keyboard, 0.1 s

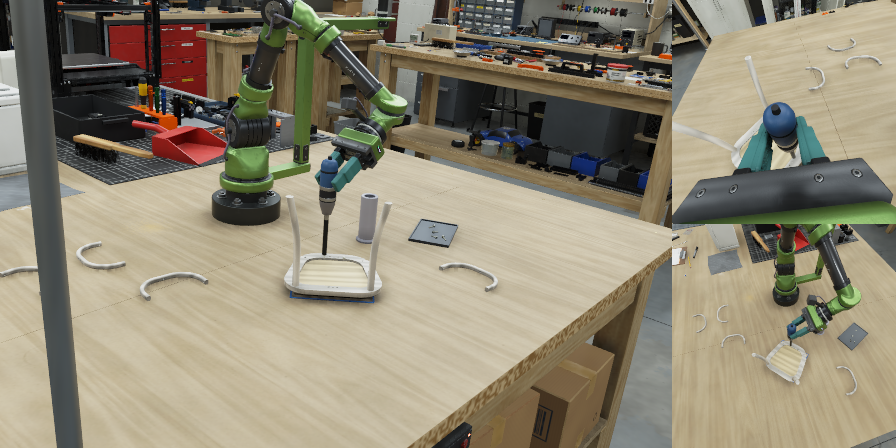R 13 404 1287, -56 57 -60, -74 0 68, 35. Camera 596, 2 36 93, 100 -6 0

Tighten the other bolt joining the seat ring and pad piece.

> x10
